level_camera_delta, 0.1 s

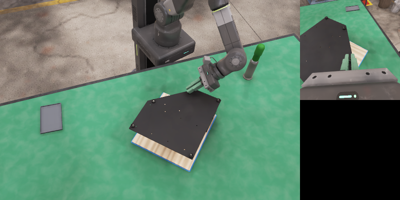R 167 906 701, -73 68 -12, -17 0 99, 6. Camera 1057, 0 81 58, 100 0 0

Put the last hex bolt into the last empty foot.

R501501500499500511499
